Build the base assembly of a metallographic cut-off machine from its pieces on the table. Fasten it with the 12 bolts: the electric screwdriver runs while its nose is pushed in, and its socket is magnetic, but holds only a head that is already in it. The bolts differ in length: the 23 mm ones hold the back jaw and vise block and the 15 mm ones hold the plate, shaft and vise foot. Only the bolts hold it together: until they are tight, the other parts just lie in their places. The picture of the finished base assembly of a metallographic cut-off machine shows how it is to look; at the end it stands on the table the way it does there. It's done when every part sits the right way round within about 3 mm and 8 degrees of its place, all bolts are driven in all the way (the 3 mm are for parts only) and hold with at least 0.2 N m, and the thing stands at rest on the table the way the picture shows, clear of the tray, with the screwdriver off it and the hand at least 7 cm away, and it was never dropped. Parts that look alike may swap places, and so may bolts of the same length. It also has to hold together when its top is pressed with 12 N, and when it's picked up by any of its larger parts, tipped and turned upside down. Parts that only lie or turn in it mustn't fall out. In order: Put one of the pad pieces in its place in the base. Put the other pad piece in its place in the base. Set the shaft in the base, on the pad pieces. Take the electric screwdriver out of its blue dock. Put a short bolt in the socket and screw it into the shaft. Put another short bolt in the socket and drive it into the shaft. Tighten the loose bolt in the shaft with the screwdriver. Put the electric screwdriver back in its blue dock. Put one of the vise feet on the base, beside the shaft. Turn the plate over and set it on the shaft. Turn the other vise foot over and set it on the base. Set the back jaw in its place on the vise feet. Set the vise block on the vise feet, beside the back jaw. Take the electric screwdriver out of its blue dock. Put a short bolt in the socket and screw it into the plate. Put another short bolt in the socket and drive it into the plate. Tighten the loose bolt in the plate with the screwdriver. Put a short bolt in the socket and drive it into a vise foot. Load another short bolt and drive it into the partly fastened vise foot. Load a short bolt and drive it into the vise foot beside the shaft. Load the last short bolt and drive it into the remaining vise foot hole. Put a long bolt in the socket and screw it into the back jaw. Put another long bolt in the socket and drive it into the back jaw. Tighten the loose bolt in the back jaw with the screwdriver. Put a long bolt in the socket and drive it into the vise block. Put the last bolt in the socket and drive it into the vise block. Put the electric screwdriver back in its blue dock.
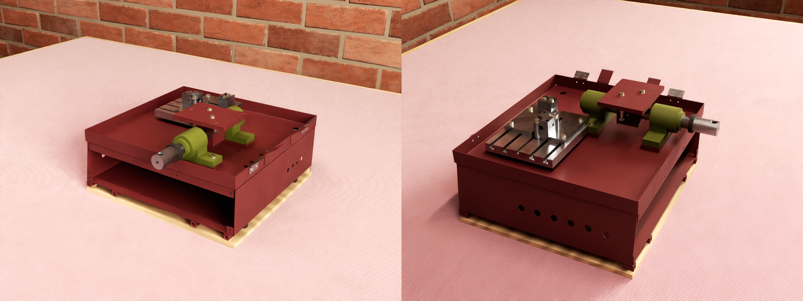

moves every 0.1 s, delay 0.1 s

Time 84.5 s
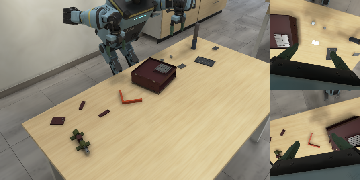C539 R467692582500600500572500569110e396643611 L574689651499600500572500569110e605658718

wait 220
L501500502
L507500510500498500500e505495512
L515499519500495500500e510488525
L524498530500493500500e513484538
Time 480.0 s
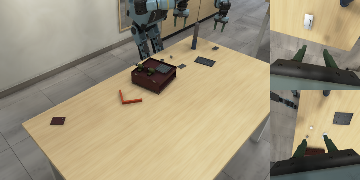C539 R580689675500600500596500473058e505645662 L681728737494600499426497567059e674666814

R459499464 L494532462
R460498463e461499508 L494528465499499500503
R462499465 L495520473499499500500
R465499469 L496513482499499500500
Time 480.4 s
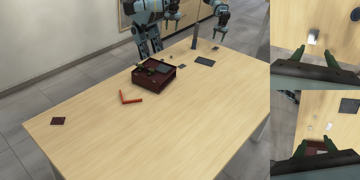C539 R562689660500600501596500473058e486646664 L678742720493600498425496566068e665673796

R474500477 L498507491
R484500485 L500502497
R493500493
hold
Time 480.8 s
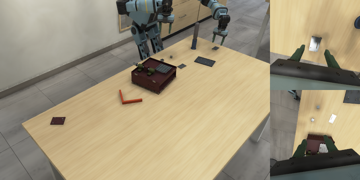C539 R551688649500600500596500473058e477647667 L677745715493600497425497566068e661674790

R500500500
hold
hold
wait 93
L500501500500500500486
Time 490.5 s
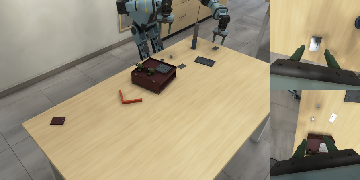C539 R550688648500600500596500472058e477647667 L677745715493600497425497566068e661674790

L499509498
L497517496500500500491
L497520497
L498517499
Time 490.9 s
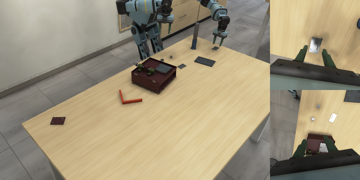C539 R550688649500600500596500472058e477647667 L676749715493600497425497566050e659676788

L499510500
hold
hold
hold
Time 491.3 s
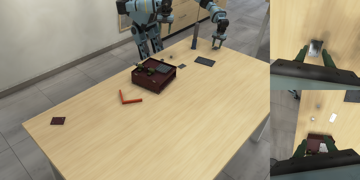C539 R550688648500600500596500472058e477647667 L676754714493600497425497566050e657678787

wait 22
L500501500
L500503501
L499506501
L499505500
L499504499
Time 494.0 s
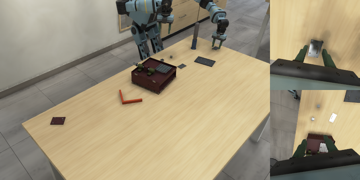C539 R550688648500600500596500472058e477647667 L676755714493600497425497566050e657678787

L499502500
L499502501
hold
hold
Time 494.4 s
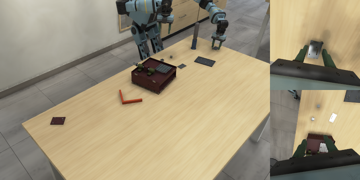C539 R550688648500600500596500472058e477647667 L675756714493600497425497566050e657679787

L500500500500500500460
L500500500500500500460
L500500500500500500460
L500500500500500500490
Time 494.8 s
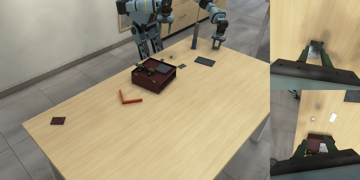C539 R550688648500600500596500472058e477647667 L675756714494600497425497566039e657679787

L500500500500500500490
L500500500500500500490
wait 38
L500497500
L500488500500499500500
L500477500500496500500
L498465501500486501500
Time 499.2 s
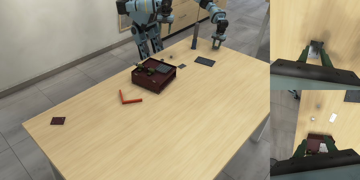C539 R550688648500600500596500472058e477647667 L675754714494600497424497565039e658678787

L496458501501475501500
L493462500502466501500
L491469497503460501500
L490474496503457501500
